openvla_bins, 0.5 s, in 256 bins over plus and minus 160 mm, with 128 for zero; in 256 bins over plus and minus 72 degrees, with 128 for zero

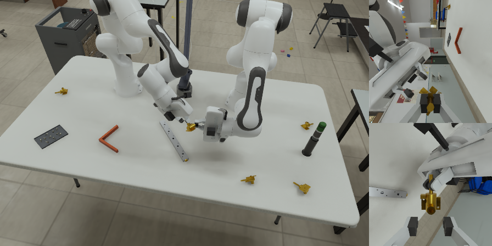R -3 -13 1158, 59 72 38, 55 0 -84, 38. L 58 4 1195, -100 -9 2, -5 70 71, 8. Camera 1075, 2 -70 -72

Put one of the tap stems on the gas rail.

144 148 137 128 128 129 121 128 128 128 128 128 128 0
